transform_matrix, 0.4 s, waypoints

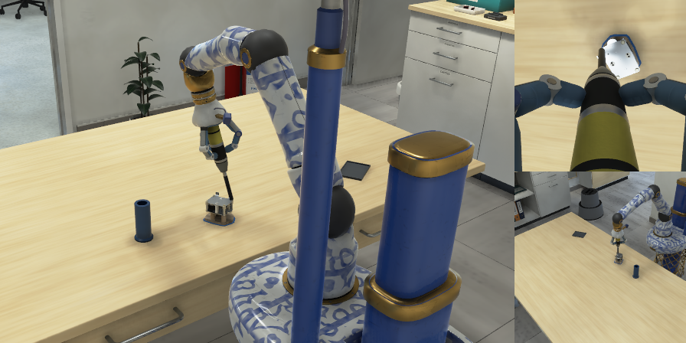R 528 -68 186, -17 -18 -97, 51 82 -25, 29, tips 0 -22 132, 22 13 132, -17 10 132. Base. Camera -744 821 884, 70 -56 -43, -61 -79 3
matrix: -0.840 0.514 -0.174 0.528 0.540 0.822 -0.181 -0.068 0.050 -0.246 -0.968 0.186; gripper: 0.029; thumb: 0.000 -0.022 0.132; index: 0.022 0.013 0.132; middle: -0.017 0.010 0.132
base: 0.000 0.000 0.000

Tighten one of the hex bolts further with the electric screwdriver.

matrix: -0.833 0.487 -0.262 0.540 0.548 0.790 -0.276 -0.056 0.073 -0.373 -0.925 0.181; gripper: 0.014; thumb: 0.000 -0.007 0.123; index: 0.001 0.000 0.117; middle: 0.004 0.000 0.116
